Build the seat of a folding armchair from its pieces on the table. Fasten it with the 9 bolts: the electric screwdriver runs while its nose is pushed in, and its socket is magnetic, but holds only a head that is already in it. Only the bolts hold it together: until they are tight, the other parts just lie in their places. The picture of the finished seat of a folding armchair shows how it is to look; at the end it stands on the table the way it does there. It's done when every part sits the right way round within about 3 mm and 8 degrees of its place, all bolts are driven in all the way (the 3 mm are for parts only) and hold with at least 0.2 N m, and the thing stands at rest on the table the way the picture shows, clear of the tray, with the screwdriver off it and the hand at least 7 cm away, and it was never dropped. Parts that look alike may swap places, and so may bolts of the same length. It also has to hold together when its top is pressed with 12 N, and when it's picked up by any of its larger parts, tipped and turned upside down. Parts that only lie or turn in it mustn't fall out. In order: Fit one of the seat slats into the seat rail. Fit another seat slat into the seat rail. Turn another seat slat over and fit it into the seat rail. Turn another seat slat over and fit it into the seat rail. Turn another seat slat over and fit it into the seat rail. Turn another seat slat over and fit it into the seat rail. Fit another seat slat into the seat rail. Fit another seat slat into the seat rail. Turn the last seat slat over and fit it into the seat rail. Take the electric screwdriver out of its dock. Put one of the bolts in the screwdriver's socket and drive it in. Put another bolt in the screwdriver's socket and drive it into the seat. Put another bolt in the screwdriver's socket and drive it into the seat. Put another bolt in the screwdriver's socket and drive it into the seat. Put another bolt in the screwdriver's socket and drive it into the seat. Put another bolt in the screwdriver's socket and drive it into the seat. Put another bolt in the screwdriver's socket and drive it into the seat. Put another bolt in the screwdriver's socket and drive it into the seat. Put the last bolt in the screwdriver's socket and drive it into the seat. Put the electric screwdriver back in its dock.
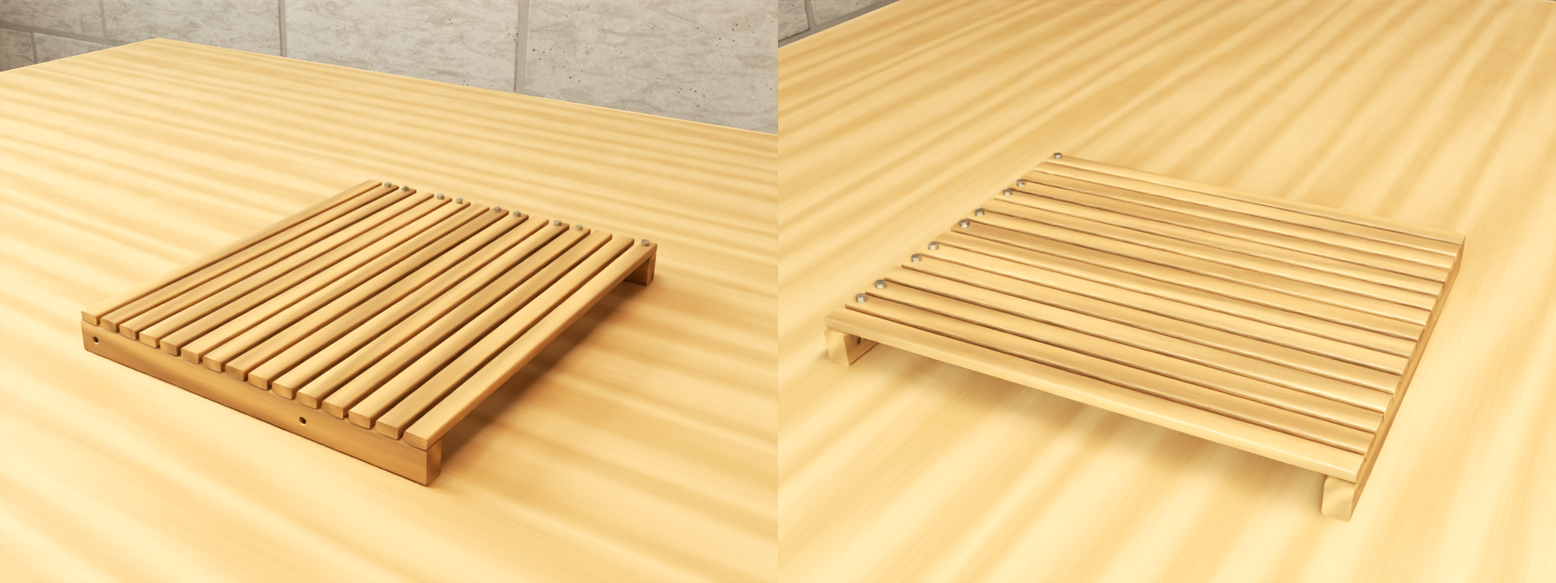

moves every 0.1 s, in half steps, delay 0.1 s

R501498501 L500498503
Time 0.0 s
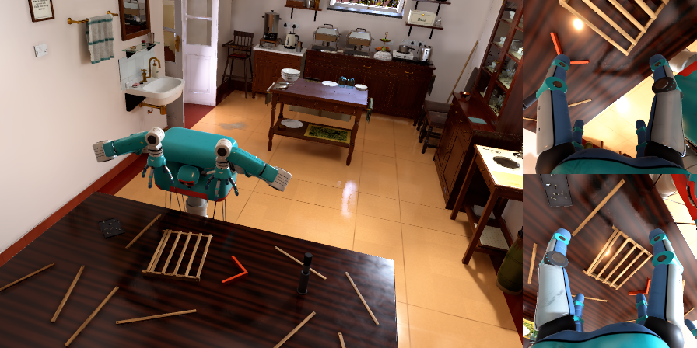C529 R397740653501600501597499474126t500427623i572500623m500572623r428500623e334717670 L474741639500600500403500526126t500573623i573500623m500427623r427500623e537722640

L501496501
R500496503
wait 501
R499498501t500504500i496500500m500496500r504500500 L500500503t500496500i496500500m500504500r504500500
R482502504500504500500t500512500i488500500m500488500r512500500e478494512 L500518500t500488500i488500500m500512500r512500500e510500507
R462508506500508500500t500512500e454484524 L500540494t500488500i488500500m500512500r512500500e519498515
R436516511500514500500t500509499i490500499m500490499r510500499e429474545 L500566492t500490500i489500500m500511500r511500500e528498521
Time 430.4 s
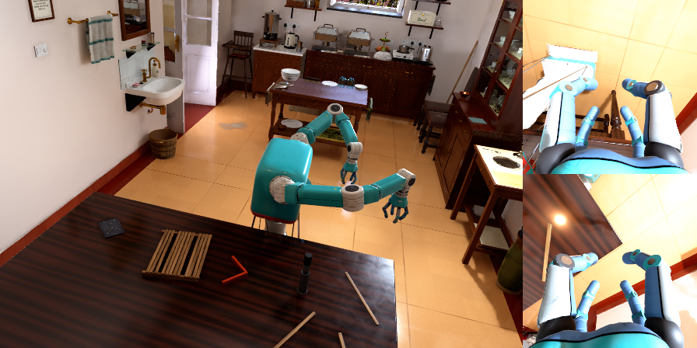C529 R678759635500600501599500489050t500469623i532500623m500532623r468500623e612716603 L651784757500600500575500566050t500532624i532500623m500468623r468500623e628704821

R490496487500502500500 L499496490500502500500 B501522470
R489498486 L500498489 B500521465
R485498481500504500500 L502498482500504500500 B500520456
R478498471500506500500 L504498472500506500500 B500518447
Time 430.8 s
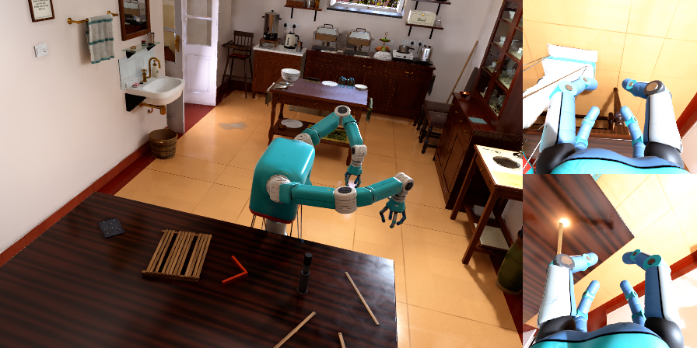C529 R669759622500600501598500479050t500469623i532500623m500532623r468500623e602716597 L656784746500600500582500558050t500532624i532500623m500468623r468500623e640704812

R471498464500508500500 L504496466500508500500 B499517438
R468496467500508500500e470492471 L501496466500508500500 B499514433
R474496475 L497496473 B500511437
R489496488 L495498486 B500509440
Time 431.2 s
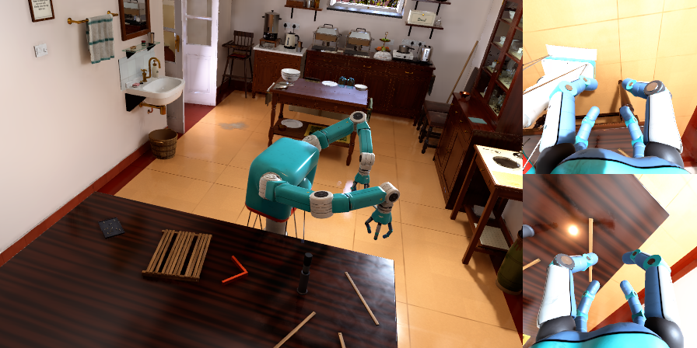C529 R645759597500600501590500456050t500469623i532500623m500532623r468500623e574716585 L661783721500600500593500537050t500532624i532500623m500468623r468500623e660703789

R500496494 L494498497 B500507444
R510496502500496500500 L493496507499498499500 B499505457
R525496515500492500500 L494496522499492499500 B499503472
R542496527500490500500 L496498537500488500500 B500501488
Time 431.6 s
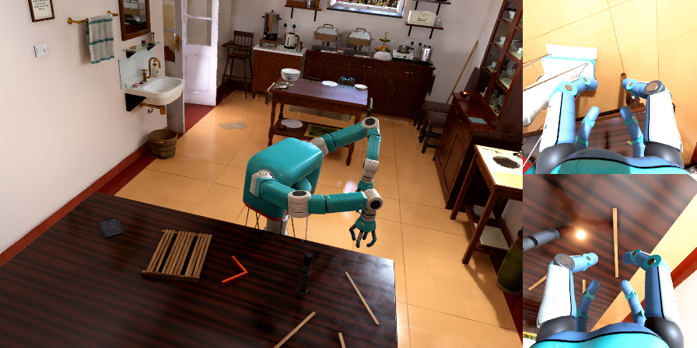C529 R626759584500600501582500443050t500469623i532500623m500532623r468500623e554716584 L660783704501600500598499522050t500532624i532500623m500468623r468500623e672703771

R549496531500488500500 L497498544500488500500
R540496525499490499500 L496496537500490500500
R522496515499494499500 L497496523500494500500
R510498507500496500500 L497498511
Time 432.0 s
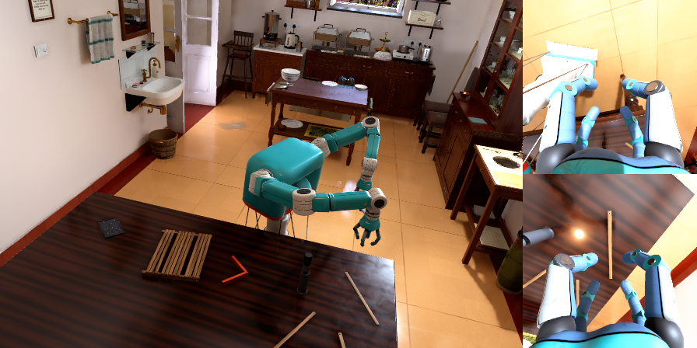C529 R633759588500600501585500448050t500469623i532500623m500532623r468500623e561717590 L660784710501600500596500528050t500532624i532500623m500468623r468500623e672703776

R505498506 L500498506500498500500
hold
R499496501
hold
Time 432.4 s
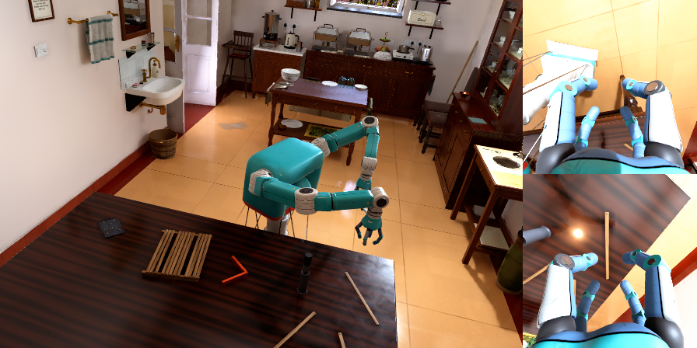C529 R635759589500600501586500450050t500469623i532500623m500532623r468500623e563717591 L660784711501600500596500529050t500532624i532500623m500468623r468500623e671704778

hold
hold
hold
hold
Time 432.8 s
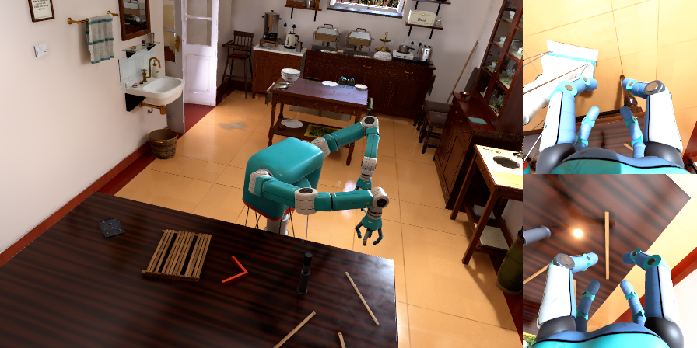C529 R635759589500600501586500450050t500469623i532500623m500532623r468500623e563717591 L660784711501600500596500529050t500532624i532500623m500468623r468500623e672704778

hold
hold
hold
hold
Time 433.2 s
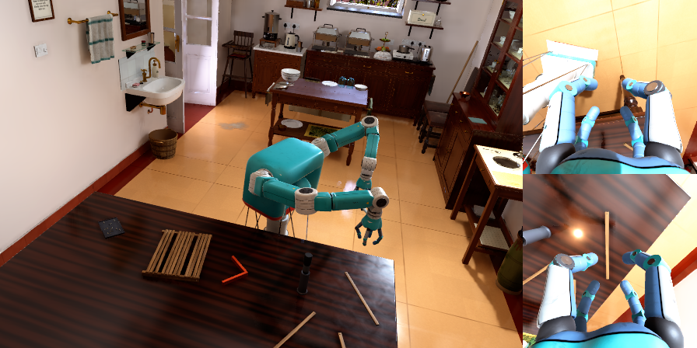C529 R635759589500600501586500450050t500469623i532500623m500532623r468500623e563717591 L660784711501600500596500529050t500532624i532500623m500468623r468500623e672704778

hold
hold
hold
hold
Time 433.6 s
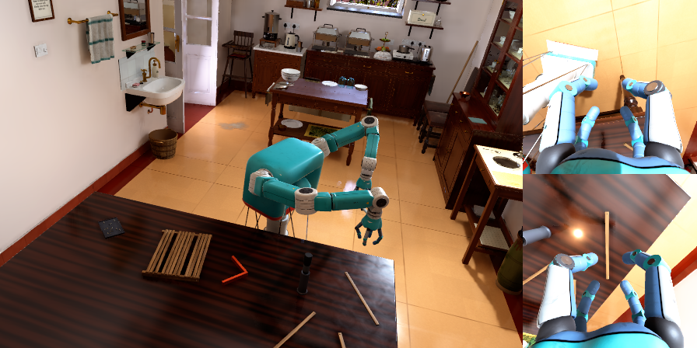C529 R635759589500600501586500450050t500469623i532500623m500532623r468500623e563717591 L660784711501600500596500529050t500532624i532500623m500468623r468500623e672704778

hold
hold
hold
hold
